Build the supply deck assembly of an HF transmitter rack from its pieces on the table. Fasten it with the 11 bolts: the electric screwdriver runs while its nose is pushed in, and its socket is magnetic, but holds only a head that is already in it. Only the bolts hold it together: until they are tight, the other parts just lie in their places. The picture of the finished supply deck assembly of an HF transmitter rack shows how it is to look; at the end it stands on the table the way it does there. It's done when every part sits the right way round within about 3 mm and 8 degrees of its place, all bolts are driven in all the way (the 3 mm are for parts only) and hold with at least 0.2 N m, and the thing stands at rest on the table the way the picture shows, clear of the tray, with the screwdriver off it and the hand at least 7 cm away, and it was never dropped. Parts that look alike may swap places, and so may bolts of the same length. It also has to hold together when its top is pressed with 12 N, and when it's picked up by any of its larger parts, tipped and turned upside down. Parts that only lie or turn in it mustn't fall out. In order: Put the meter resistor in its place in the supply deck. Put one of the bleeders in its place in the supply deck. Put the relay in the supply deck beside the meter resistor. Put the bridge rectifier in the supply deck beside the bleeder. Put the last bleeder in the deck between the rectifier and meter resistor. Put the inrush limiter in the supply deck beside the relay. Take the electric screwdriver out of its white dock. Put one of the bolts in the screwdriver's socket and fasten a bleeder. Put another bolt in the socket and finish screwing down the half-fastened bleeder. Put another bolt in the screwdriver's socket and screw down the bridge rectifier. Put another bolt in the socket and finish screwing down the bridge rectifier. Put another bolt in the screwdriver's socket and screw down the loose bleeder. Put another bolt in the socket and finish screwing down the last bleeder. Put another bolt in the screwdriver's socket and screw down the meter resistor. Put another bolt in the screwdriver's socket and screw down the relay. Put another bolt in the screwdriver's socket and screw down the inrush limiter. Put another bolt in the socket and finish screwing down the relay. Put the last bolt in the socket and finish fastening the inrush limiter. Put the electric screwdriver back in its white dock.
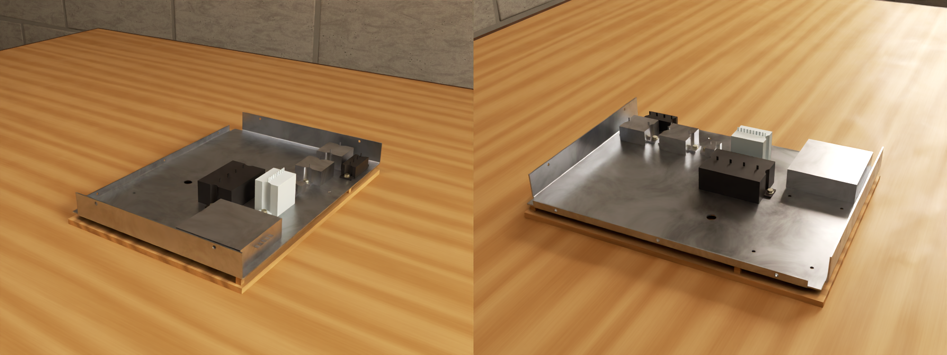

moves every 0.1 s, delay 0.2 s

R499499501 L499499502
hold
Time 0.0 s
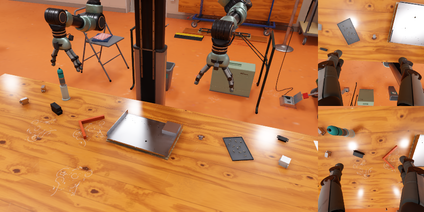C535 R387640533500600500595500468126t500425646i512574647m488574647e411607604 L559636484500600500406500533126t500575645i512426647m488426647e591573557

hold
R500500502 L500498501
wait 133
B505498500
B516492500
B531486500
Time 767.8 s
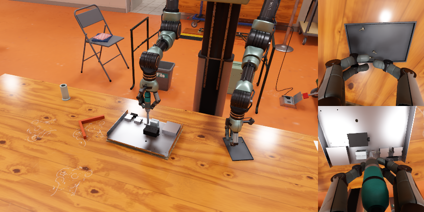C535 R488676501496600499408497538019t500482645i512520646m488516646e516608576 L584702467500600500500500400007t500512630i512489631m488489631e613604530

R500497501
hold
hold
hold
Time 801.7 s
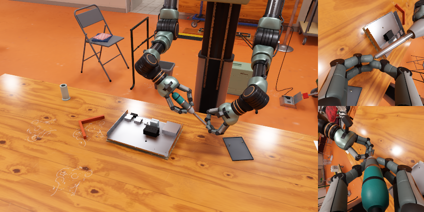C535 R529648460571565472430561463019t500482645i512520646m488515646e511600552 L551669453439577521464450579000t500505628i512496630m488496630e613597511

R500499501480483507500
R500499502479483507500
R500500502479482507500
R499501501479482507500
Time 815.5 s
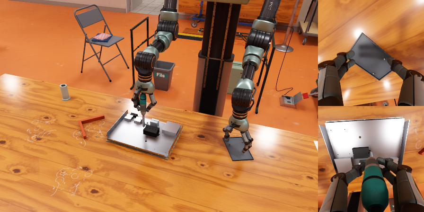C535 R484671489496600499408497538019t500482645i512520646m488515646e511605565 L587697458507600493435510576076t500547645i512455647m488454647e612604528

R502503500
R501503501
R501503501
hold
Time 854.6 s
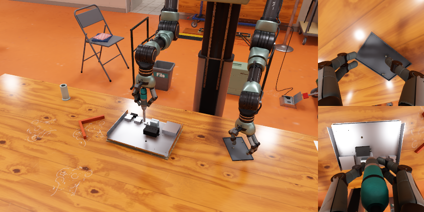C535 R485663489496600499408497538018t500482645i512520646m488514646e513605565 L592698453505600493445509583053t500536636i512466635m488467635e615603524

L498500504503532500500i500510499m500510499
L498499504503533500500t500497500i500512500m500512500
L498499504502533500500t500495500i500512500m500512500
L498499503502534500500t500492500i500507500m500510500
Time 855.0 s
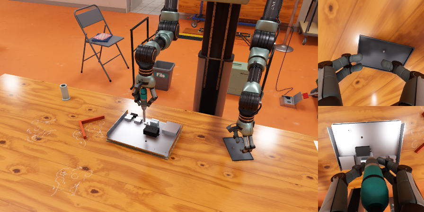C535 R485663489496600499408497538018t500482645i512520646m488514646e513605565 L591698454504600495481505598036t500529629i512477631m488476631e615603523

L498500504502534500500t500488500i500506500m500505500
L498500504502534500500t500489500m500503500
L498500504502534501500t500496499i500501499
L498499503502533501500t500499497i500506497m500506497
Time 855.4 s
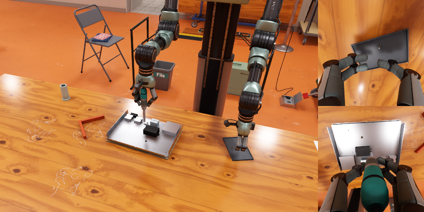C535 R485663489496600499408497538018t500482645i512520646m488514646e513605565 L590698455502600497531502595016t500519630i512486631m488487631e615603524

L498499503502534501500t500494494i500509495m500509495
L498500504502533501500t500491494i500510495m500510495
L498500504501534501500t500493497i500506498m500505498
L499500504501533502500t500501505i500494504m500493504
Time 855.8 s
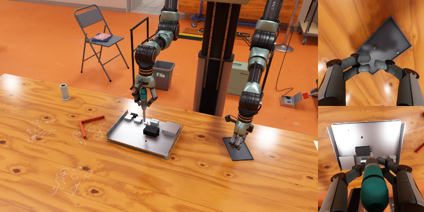C535 R485663489496600499408497538018t500482645i512520646m488514646e513605565 L589698457500600500577500564000t500511625i512495627m488495627e615603523

L498500505501534502500
L499499504501534502500
L498499504500534502500m500497501
L498500503500533502500
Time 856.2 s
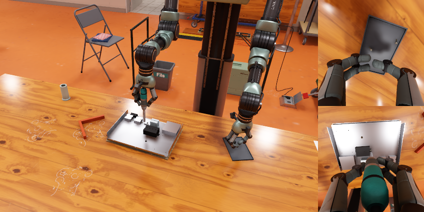C535 R485663489496600499408497538018t500482645i512520646m488514646e513605565 L588699458498600503598502519005t500512629i512490630m488489630e616603523

L497500504500533503500
L498499503500534503500
L499500504500534503500
L498500504499534503500
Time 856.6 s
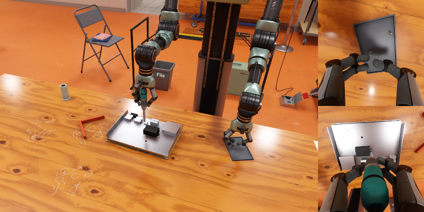C535 R485663489496600499408497538018t500482645i512520646m488514646e513605565 L587699460496600504595505471007t500512630i512489631m488488631e616603523

L498499504499533503500
L498499504499533503500
L498500504499534503500
L498500504499534504500
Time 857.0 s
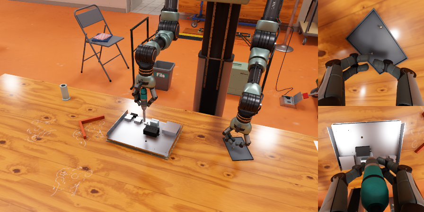C535 R485663489496600499408497538018t500482645i512520646m488514646e513605565 L586699461494600506570509429007t500512630i512489631m488488631e616603523

L498500504499533504500
L499500503498532504500
L498500503498531504500
L499501503499527504500
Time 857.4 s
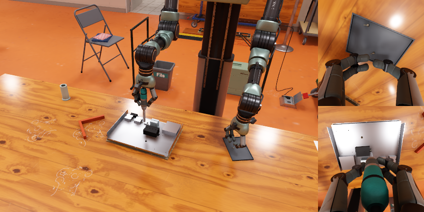C535 R485663489496600499408497538018t500482645i512520646m488514646e513605565 L585700462492599508532510406007t500512630i512489631m488488631e616603522

L499503503499519503500
L500504502499512501500
L500502501
hold
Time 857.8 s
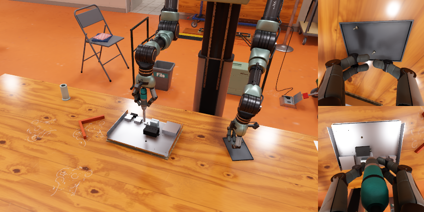C535 R485663489496600499408497538018t500482645i512520646m488514646e513605565 L584702463491599510497509401007t500512630i512489631m488488631e615602521

hold
hold
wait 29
L500503501
L500512501500501501500
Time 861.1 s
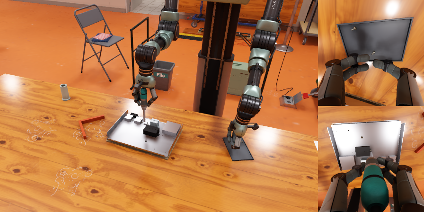C535 R485663489496600499408497538018t500482645i512520646m488514646e513605565 L584702463491599510496509401007t500512630i512489631m488488631e615602521

L500515500
L501512500
L501506501
hold
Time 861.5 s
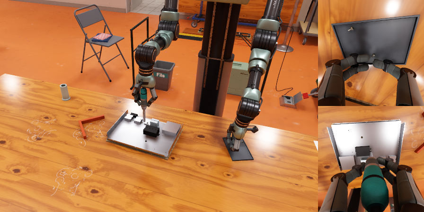C535 R485663489496600499408497538018t500482645i512520646m488514646e513605565 L584707463490599510495510401007t500512630i512489631m488488631e613599514

hold
Lt500501500
L501500501
hold
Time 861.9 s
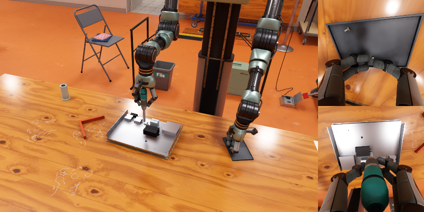C535 R485663489496600499408497538018t500482645i512520646m488514646e513605565 L584708463490599510495509401006t500512629i512489631m488488630e613598514

L501499501
Lt500501501
Li500499500m500500501
hold
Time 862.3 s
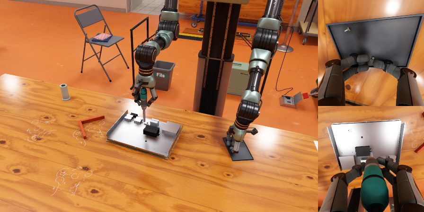C535 R485663489496600499408497538018t500482645i512520646m488514646e512605565 L584708463490599510495509401007t500512629i512489631m488489630e613598513

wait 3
L501499500
Lt500496501i500504500m500504501
Lt500495500i500505500m500505500
Li500505500m500505500
Lt500496500i500505500m500505500
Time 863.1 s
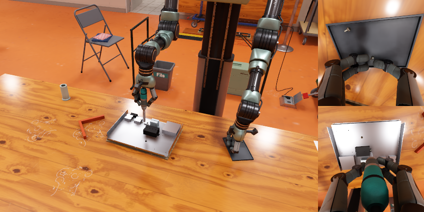C535 R485663489496600499408497538018t500482645i512520646m488514646e512605565 L584708463490599510495509401004t500511630i512490631m488490631e613598513

Lt500500499i500501499m500501500
Lt500497498i500502499m500502499
Lt500495497i500504498m500503499
Lm500503499
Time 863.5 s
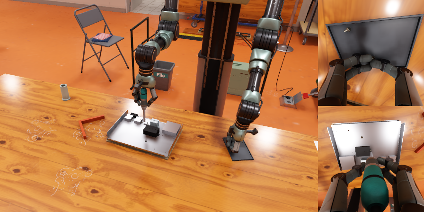C535 R485663489496600499408497538018t500482645i512520646m488514646e512605565 L584708463490599510495509401000t500507629i512494630m488495630e613598513

Lt500498499i500502499m500502499
Li500501500m500501500
hold
hold
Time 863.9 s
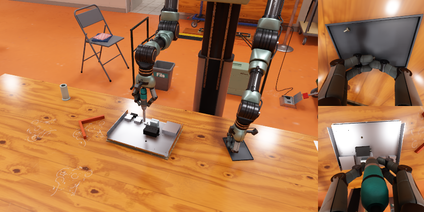C535 R485663489496600499408497538018t500482645i512520646m488514646e513605565 L584708463490599510495509401000t500505628i512496629m488496629e613598513

hold
hold
Ri500473487
hold
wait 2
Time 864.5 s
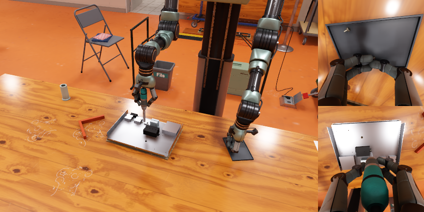C535 R485663489496600499408497538018t500482645i512520646m488514646e513605565 L584708463490599510495509401000t500505628i512496629m488496630e613598513

Rm500488495
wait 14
Ri500474488
hold
hold
hold
hold
R503497499499499499500 L500490502
R506495497499497497500 L500479502
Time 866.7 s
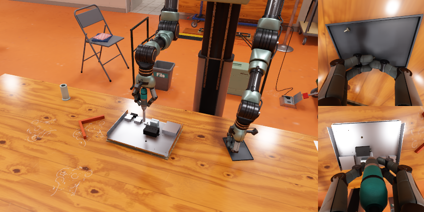C535 R485663489496600499408497538018t500482645i512520646m488514646e513605565 L584708463490599510495509401000t500505628i512496629m488496630e613598513

R508492496498496494500 L499468501501495500500
R510490495497495493500 L498460500502489500500
R512489493496494492500 L495467500503481501500
R513489491495493490500 L492480499505472501500
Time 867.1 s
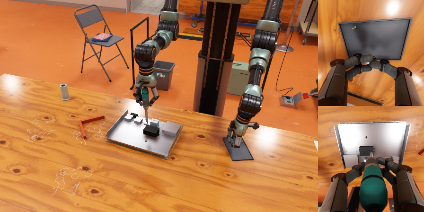C535 R488661486503600496406505533018t500482645i512520646m488514646e511605564 L584696463489599510502511401000t500505628i512496630m488496630e616603524

R515489490495492489500 L490489497507467501500
R516488490494491488500 L489491496507467501500
R517487490493491488500 L490492498508468501500
R517486490493491488500 L491491498508467501500
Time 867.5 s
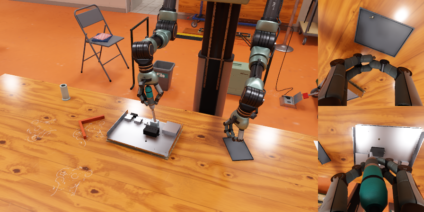C535 R494657482520597490405522521018t500482645i512520646m488514646e509604563 L579690461483598512545519413000t500505628i512496630m488496630e616603524

R518486490492492488500 L491491498509467500500
R518487490492492488500 L491491498509467500500
R517487489492492488500 L490491498510468500500
R517487489491492488500 L490491498510468501500
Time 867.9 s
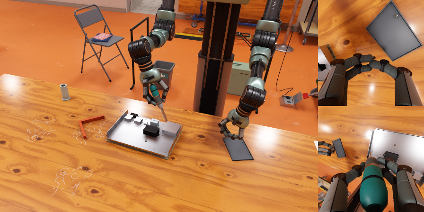C535 R501652477536592483408538507018t500482645i512520646m488514646e507604562 L575687460477596515577527442000t500505628i512496630m488496630e616603522

R518487489491493488500 L490491497511468500500
R518488490491493488500 L491491498512468500500
R519487490490493488500 L491491497512468500500
R519487490489494489500 L492492498513468499500
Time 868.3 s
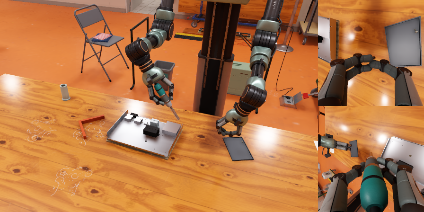C535 R509647472554581478416553492018t500482645i512520646m488514646e505603560 L570683459470594517594532488000t500505628i512496630m488496630e616602520

R519488489490495490500 L491491498513468499500
R519492490491495491500 L491491498514469499500
R518498492494497493500 L490492498514470500500
R516504495497499496500 L491492497515470499500
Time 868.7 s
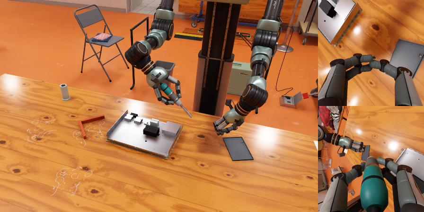C535 R519642466569566472428564474018t500482645i512520646m488514646e505602558 L566679457462591519586527544000t500505628i512496630m488496630e615601518

R513506496 L491491498516470499500
R510506498 L490491498516470499500
R507504499 L490492498517470499500
R504502500 L490491498517470499500
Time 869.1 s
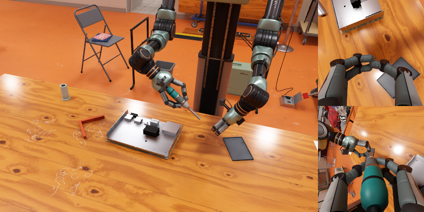C535 R524645464572563471431566472018t500482645i512520646m488514646e508602556 L561676456455587520558511581000t500505628i512496630m488496630e615599515

R503501500 L491491498517471498500
L490491498518471498500
R501499501 L490491498519472498500
L490491498520472499500
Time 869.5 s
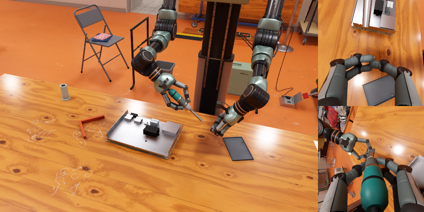C535 R526646463572563471430566472018t500482645i512520646m488514646e509601556 L557673454448583521518487597000t500505628i512496630m488496630e614598513

R501500501 L491492498519474499500
L492492498518475498500t500498499i500502499m500502499
R501499501 L493493499515479498500
R501498501 L495495500511486499500
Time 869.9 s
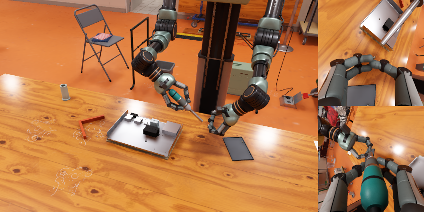C535 R526647463572563471430566472018t500482645i512520646m488514646e509601556 L553670453442579522484463591000t500505628i512496630m488496630e613597511

R501499501 L497496501506492500500t500497498m500502499
L499497501502496500500i500503499m500503499
R501499501 L500498501501498500500
R502499501
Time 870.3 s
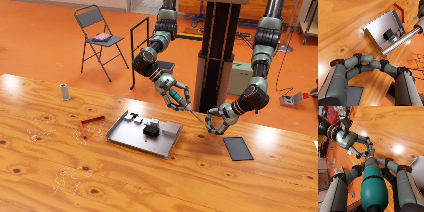C535 R526647463572563471430566472018t500482645i512520646m488514646e509601556 L551669453439577521467451581000t500505628i512496630m488496630e613597511

L501499501501499500500t500496498
R501499501
R501499501 L500498501501499500500
hold
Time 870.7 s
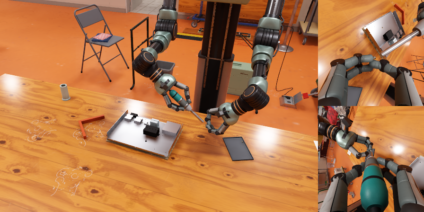C535 R526647463572563471430566472018t500482645i512520646m488514646e509601556 L551669453439576522465450579000t500505629i512496630m488497630e613597511

hold
Lt500497498
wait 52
R501499499
R503499497
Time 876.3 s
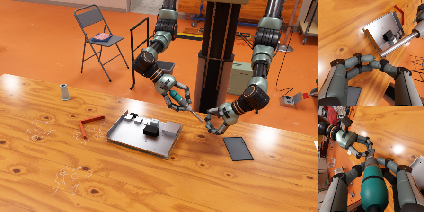C535 R527647463572563471430566472018t500482645i512520646m488514646e509601556 L551669453439576522465449579000t500505629i512496630m488497630e613597511

R504500496
R505501497
R504501499t500525488
R503500500
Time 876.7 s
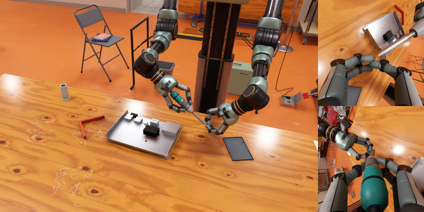C535 R528648461572563471430566472018t500482645i512520646m488514646e510601554 L551669453439576522465449579000t500505629i512496630m488497630e613597511

R502500501498499501500
R502500501497498501500
R501500501494495502500
R500500501490491504500
